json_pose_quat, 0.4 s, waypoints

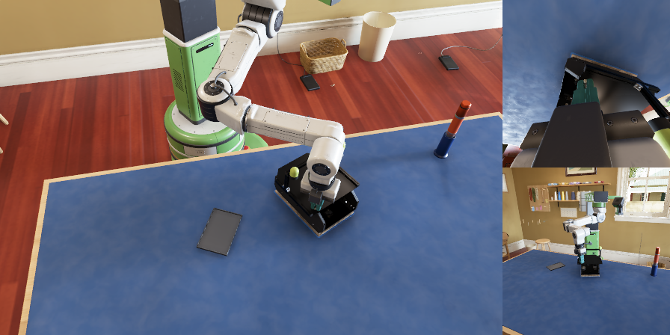R 825 -245 877, -5 11 -99, -92 -40 0, 5. Base. Camera 1205 -844 1819, -49 44 -75, 67 74 0
{"arm": {"position": [0.825, -0.245, 0.877], "rotation": [0.032, -0.834, 0.548, 0.053], "gripper": 0.005}, "base": [0.000, 0.000, 0.000]}

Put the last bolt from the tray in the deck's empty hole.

{"arm": {"position": [0.824, -0.244, 0.876], "gripper": 0.020}}
